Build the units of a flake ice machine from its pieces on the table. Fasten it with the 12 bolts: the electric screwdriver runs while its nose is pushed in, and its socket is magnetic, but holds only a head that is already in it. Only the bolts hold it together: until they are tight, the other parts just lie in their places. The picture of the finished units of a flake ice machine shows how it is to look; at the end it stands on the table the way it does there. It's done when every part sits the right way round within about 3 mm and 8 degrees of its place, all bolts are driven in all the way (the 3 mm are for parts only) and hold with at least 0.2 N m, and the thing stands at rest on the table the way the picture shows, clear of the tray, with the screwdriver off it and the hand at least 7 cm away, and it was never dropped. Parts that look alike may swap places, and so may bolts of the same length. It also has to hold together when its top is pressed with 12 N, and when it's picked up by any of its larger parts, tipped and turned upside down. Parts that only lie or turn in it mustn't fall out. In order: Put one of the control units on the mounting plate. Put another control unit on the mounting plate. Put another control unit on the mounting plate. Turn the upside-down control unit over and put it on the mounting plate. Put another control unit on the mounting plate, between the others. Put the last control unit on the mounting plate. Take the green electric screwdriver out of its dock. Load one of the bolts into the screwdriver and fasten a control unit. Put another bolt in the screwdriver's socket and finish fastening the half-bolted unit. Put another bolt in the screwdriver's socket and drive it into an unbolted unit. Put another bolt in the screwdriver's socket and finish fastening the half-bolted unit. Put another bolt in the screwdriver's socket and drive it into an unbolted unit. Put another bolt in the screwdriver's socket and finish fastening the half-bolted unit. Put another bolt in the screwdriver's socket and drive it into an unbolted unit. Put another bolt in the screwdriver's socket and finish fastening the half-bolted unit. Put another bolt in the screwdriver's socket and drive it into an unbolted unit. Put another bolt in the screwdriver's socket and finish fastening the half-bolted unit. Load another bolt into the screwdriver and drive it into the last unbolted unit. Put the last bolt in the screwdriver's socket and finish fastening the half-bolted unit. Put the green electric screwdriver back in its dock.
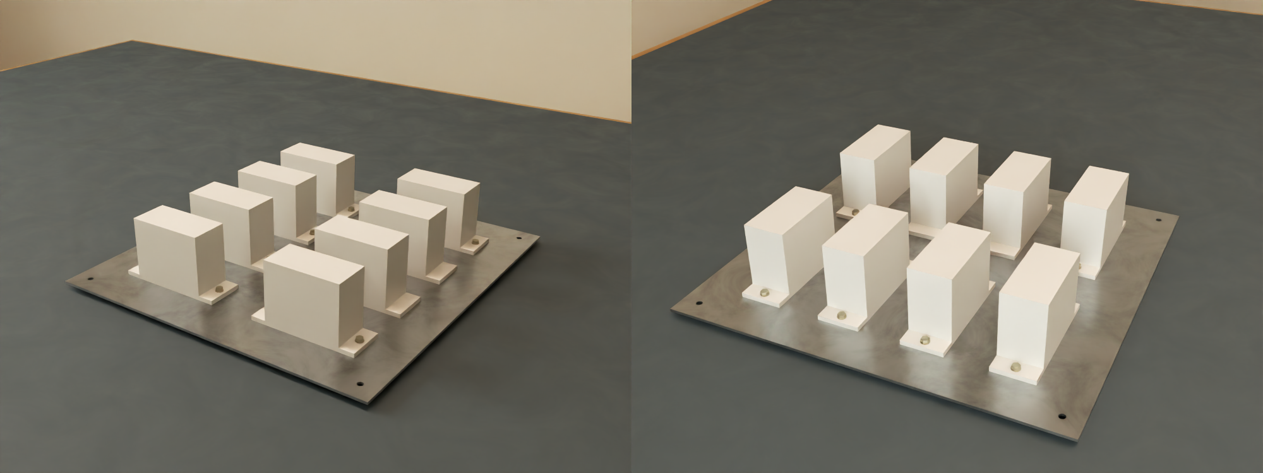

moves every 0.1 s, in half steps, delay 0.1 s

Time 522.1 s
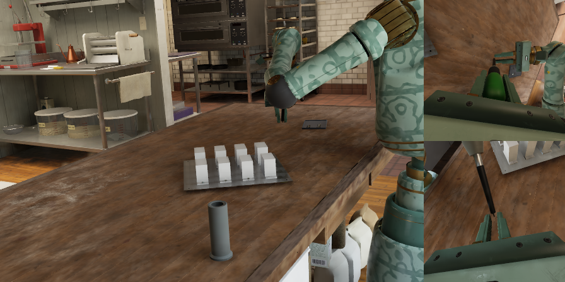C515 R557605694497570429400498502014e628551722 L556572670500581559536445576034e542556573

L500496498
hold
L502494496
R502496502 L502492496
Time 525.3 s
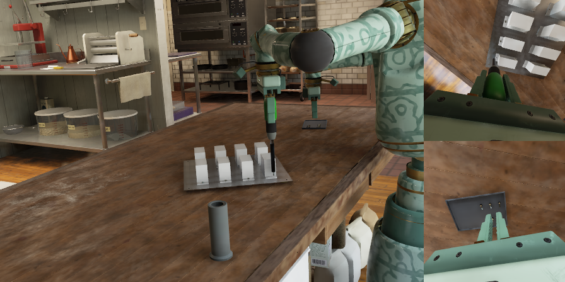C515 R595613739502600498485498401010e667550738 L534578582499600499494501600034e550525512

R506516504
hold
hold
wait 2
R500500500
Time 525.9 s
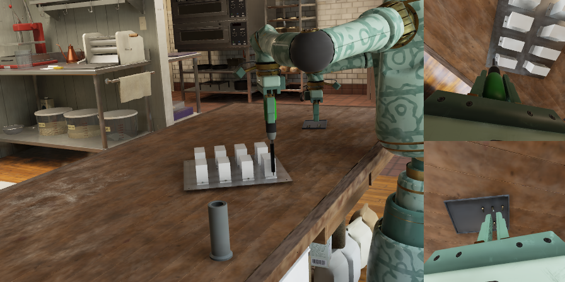C515 R596617740500600498488498401010e669551737 L534578582499600499494501600034e550525512

hold
hold
hold
hold
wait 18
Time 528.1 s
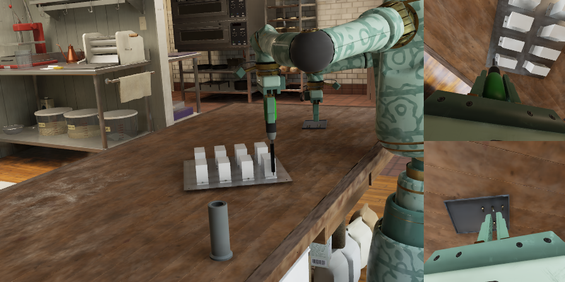C515 R596617740500600498488498401010e669551737 L534578582499600499494501600034e550525512

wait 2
L500498504
L498500508
L496502508
L494502508
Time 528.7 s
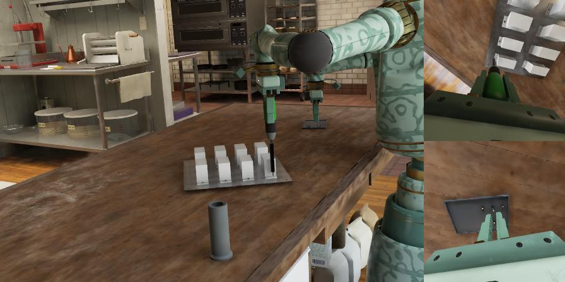C515 R596617740500600498488498401010e669551737 L533579583499600499494501600034e549526513

L496500504
L498500500
hold
L500500500
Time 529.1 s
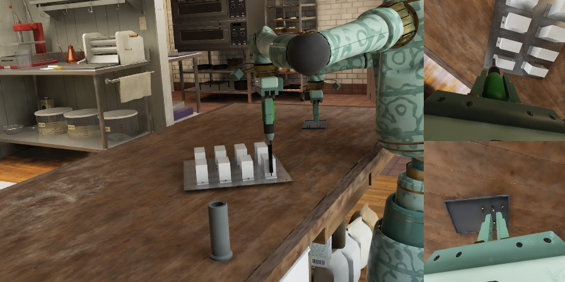C515 R596617740500600498488498401010e669551737 L532579584499600499494501600034e549526514

hold
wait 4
L502500500
hold
L502500500
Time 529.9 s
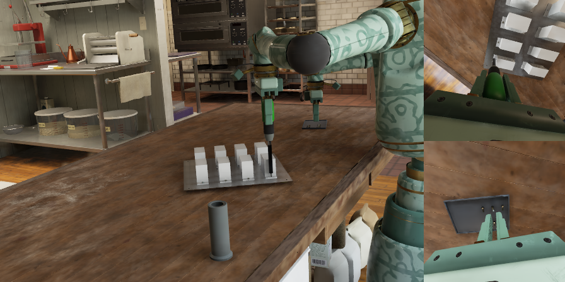C515 R596617740500600498488498401010e669551737 L532580584499600499494501600034e549527514

L500498500
hold
hold
hold
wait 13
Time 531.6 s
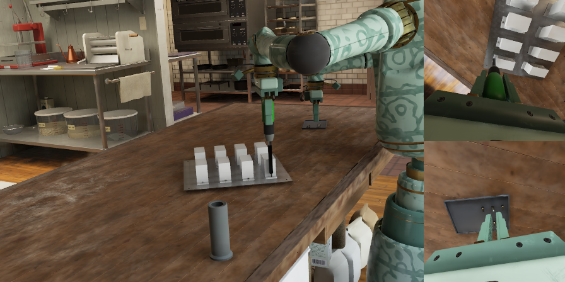C515 R596617740500600498488498401010e669551737 L532580584499600499494501600034e549527514

hold
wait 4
L502498500
L502498500500500502500
L502500500
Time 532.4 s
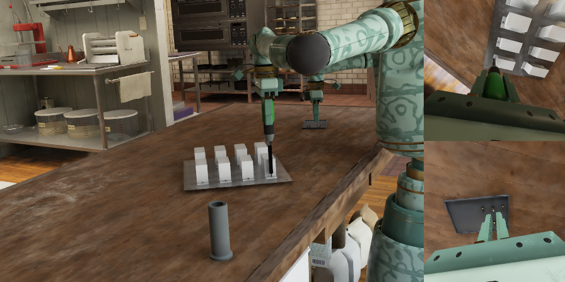C515 R596617740500600498488498401010e669551737 L532580584499600499494501600034e549527514

L500500500
hold
L500500502
hold
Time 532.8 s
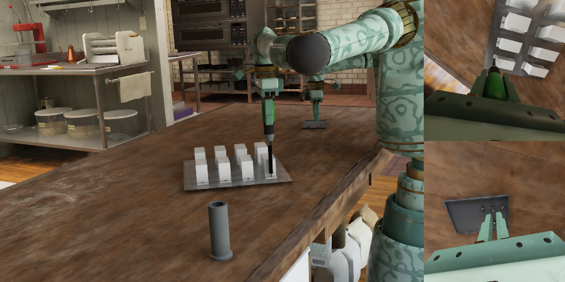C515 R596617740500600498488498401010e669551737 L532580584499600499494501600034e549527514

L500500500
hold
hold
L502500498
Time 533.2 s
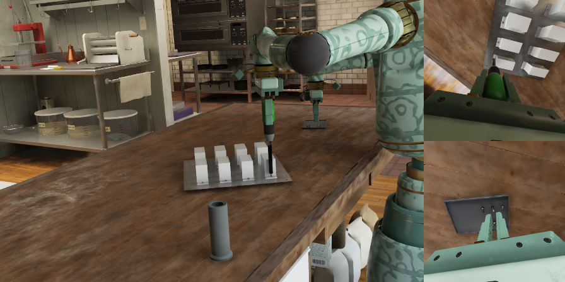C515 R596616740500600498488498401010e669551737 L532580584499600499494501600034e548527514

hold
hold
hold
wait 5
Le502510500
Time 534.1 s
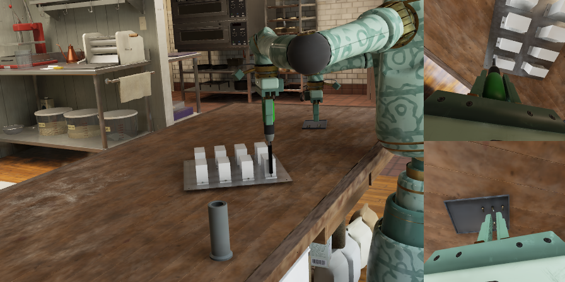C515 R596617740500600498488498401010e669551737 L532580584498600499494500600034e549527514

hold
hold
hold
hold
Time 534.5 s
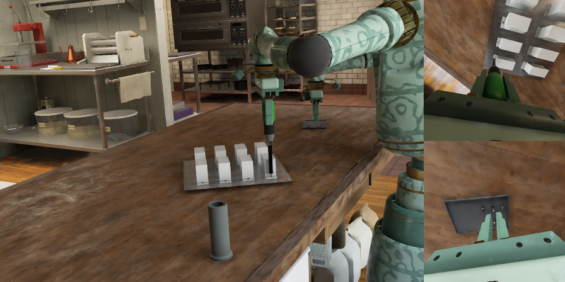C515 R596617740500600498488498401010e669551737 L532580584498600499494500600034e549528514

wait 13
L500500502
hold
L498500502
L498500502
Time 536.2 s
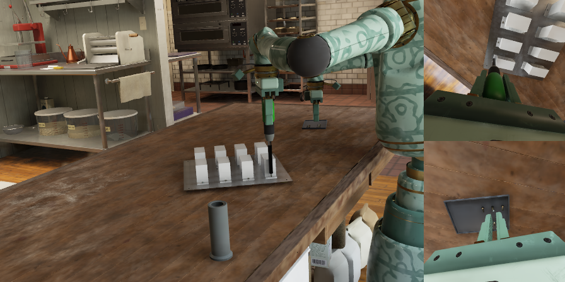C515 R596617740500600498488498401010e669551737 L532580584498600499494501600034e549528514

hold
L500500502
L502498500
hold
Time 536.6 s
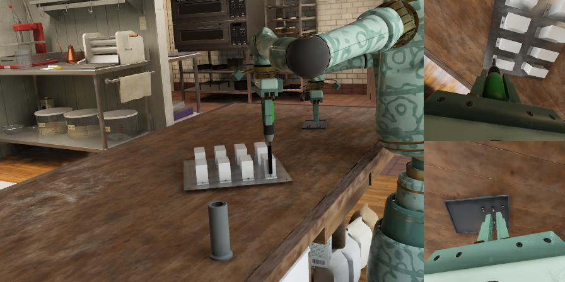C515 R596617740500600498488498401010e669551737 L532580584498600499494501600034e549528514

L502498498
L502500496
L502500496
L502500498
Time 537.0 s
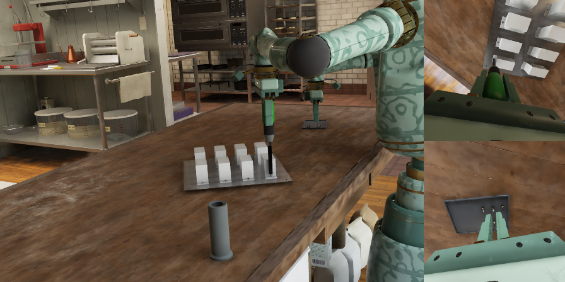C515 R596616740500600498488498401010e669551737 L532580584498600500494500600034e549528514

L502502500
hold
hold
hold
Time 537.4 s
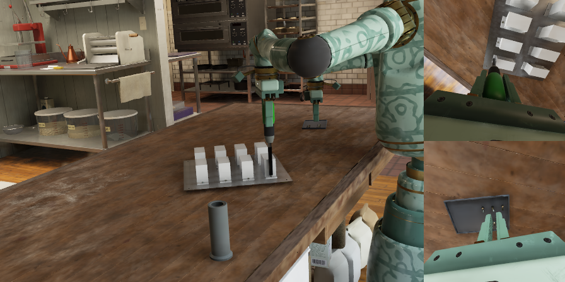C515 R596617740500600498488498401010e669551737 L532581584498600500494500600034e549528514

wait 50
L502498498
L502502498
L502506498
L500508500
L500510498
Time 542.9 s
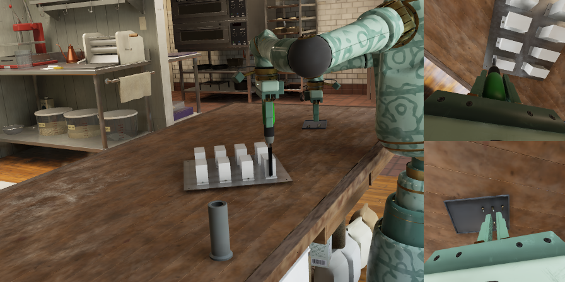C515 R596616740500600498488498401010e669551737 L532581584498600500494500600034e549528514

hold
L502506498
hold
hold
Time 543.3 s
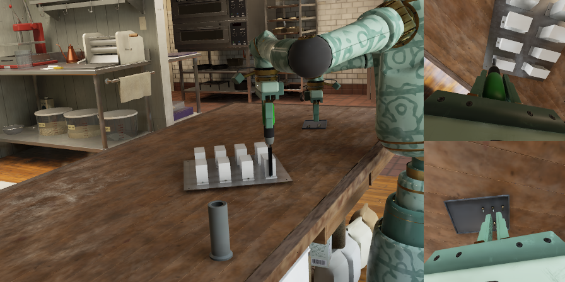C515 R596617740500600498488498401010e669551737 L532582584498600500494500600034e549529514

hold
hold
Le500512502
L500506498
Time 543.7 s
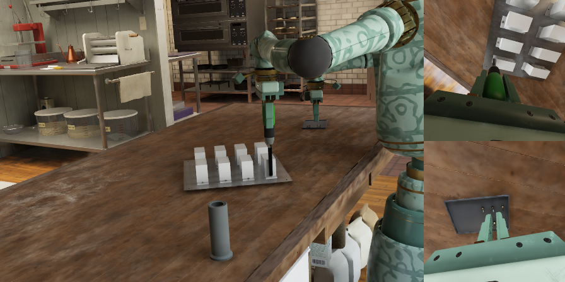C515 R596617740500600498488498401010e669551737 L532582584498600500494500600034e549529514

L500508498
hold
hold
hold
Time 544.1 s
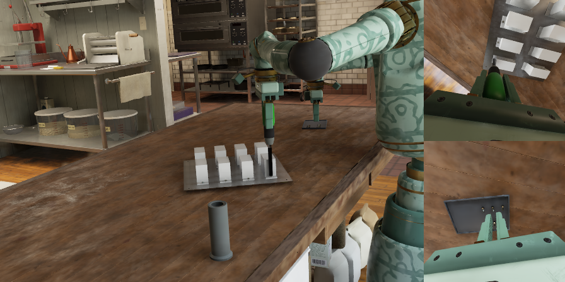C515 R596616740500600498488498401010e669551737 L532582584498600500494500600034e549530514

L502508498
hold
hold
hold
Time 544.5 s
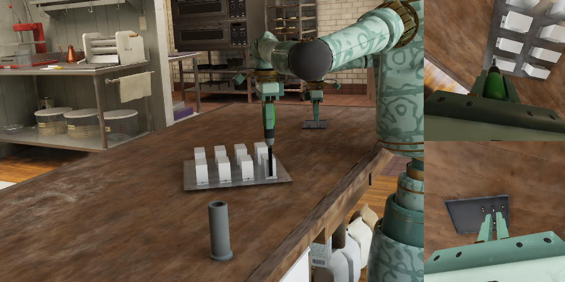C515 R596616740500600498488498401010e669551737 L532583584498600500494500600034e549530514

hold
L500508498
hold
hold
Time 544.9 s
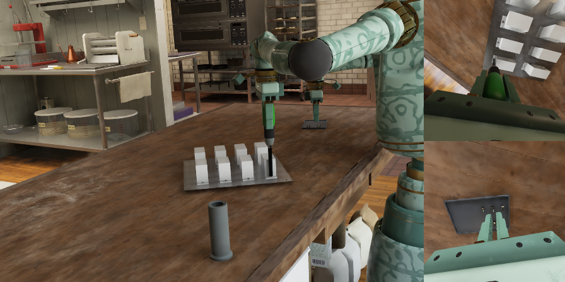C515 R596616740500600498488498401010e669551737 L532583584498600500494500600034e549530514

hold
hold
L502508498
hold
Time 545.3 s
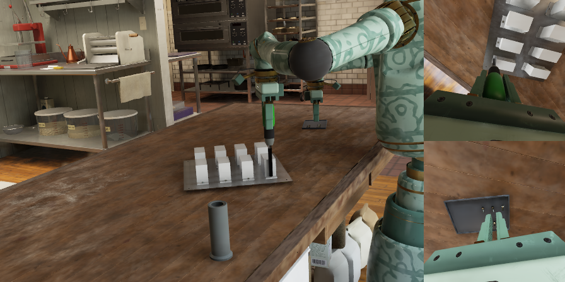C515 R596617740500600498488498401010e669551737 L532583584498600500494500600034e549530514

hold
hold
hold
L500508498
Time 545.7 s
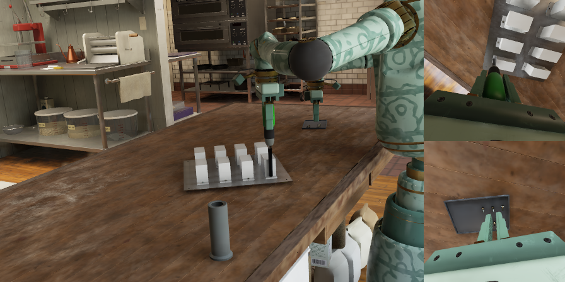C515 R596617740500600498488498401010e669551737 L532583584498600500494500600034e549530514

hold
hold
hold
L502508498
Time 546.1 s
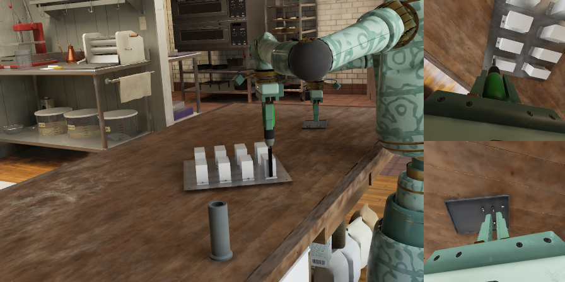C515 R596616740500600498488498401010e669551737 L532583584498600500494500600034e549530514

hold
hold
hold
hold
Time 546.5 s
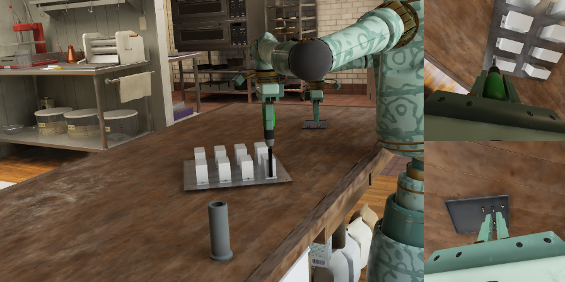C515 R596616740500600498488498401010e669551737 L532583584498600500494500600034e549530514

hold
L500508498
hold
hold
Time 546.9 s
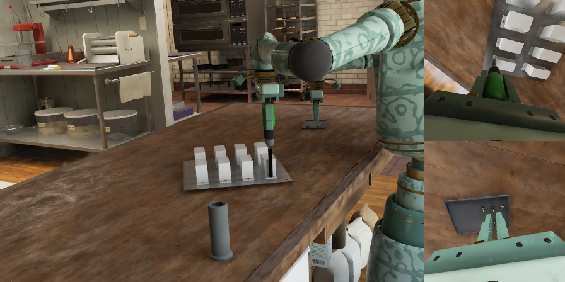C515 R596616740500600498488498401010e669551737 L532583584498600500494500600034e549530514

hold
L502508498
hold
hold
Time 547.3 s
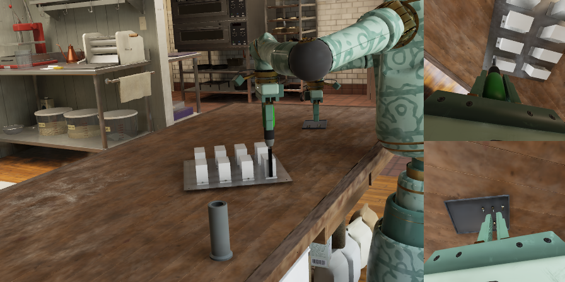C515 R596616740500600498488498401010e669551737 L532584584498600500494500600034e549530514

hold
hold
hold
hold
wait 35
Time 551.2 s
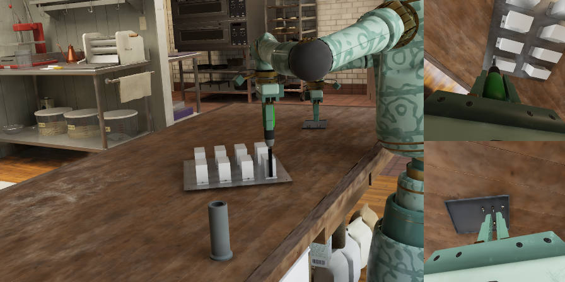C515 R596616740500600498488498401010e669551737 L532584584498600500494500600034e550530514

hold
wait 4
R500504500
R502508500
R502510498
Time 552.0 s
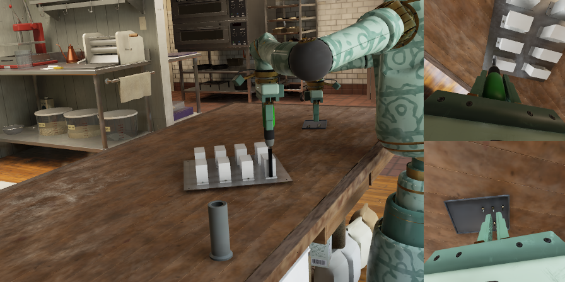C515 R596617740500600498488498401010e669551737 L532584584498600500494500600034e550530514

R502512498
R502512498
R502512500
R500510500
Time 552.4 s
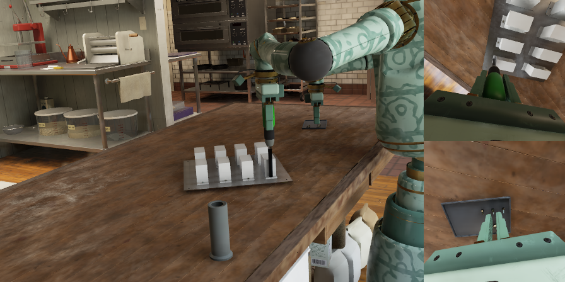C515 R597619740500600498488498401010e670552737 L532584584498600500494500600034e549530514

R500508498
R500506498
R500506500
R500506500
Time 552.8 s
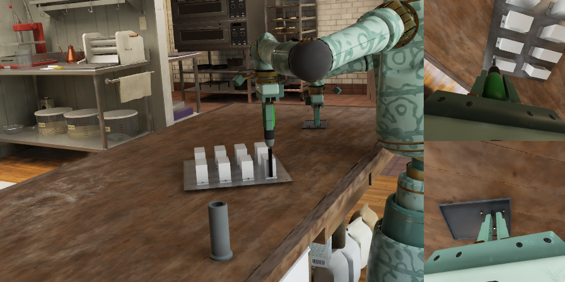C515 R597621740500600498488498401010e669553736 L532584584498600500494500600034e549530514

R500504500
R500502500
R500502500
R500504500
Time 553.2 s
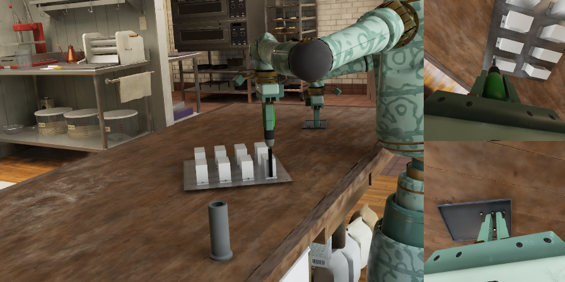C515 R597622740500600498488498401010e669554736 L532584584498600500494500600034e550530514

R500506500
R500500500
L500508500
hold
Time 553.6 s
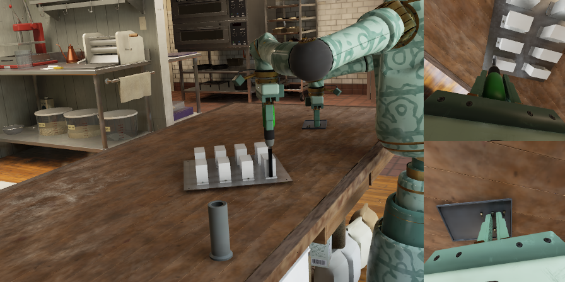C515 R597622740500600498488498401010e669554736 L532584584498600500494500600034e550530514

hold
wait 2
R500500500500500500497
hold
hold
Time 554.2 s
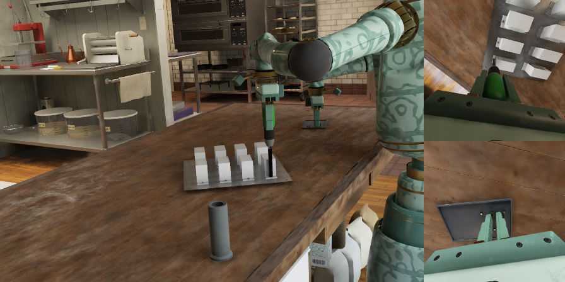C515 R597622740500600498488498401004e669554736 L532584584498600500494500600034e549530514

hold
hold
R502500500
R506498500
R508498500
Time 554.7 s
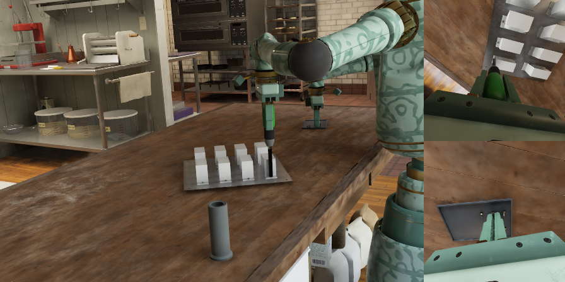C515 R597622740500600498488498401004e669553736 L532584584498600500494500600034e549530514

R506498500
hold
R500500498500500500495
hold
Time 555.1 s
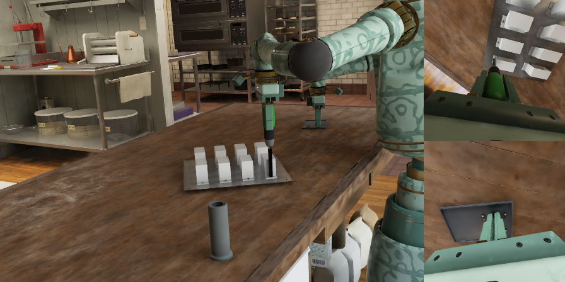C515 R598622740500600498488498401004e671553736 L532584584498600500494500600034e549530514

hold
hold
hold
hold
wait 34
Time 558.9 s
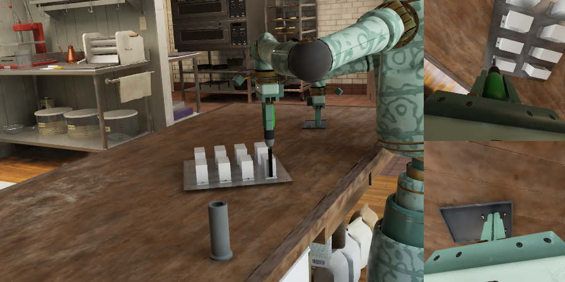C515 R598622740500600498488498401002e671553736 L532584584498600500494500600034e549530514

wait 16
R500498500
R498486498500502498500 L502488494
R494472494500508496500 L504462490
R490468490500516490500 L507434486
R487472489497526486500 L509406486
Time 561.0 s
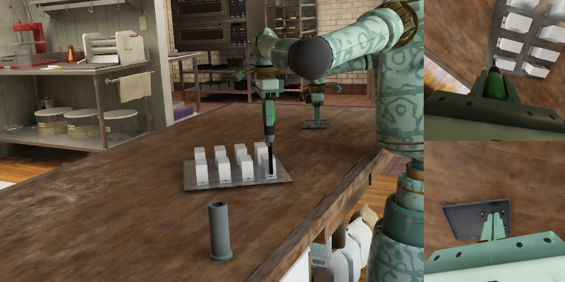C515 R597619739502600498484498401002e670552737 L533578583498600500494500600034e550529513

R483478487495530484500 L514396495504496498500
R479480485495532482500 L518394509510494496500
R479480483493532482500 L525398527514492493500
R479482481493532484500 L532402543514492493500
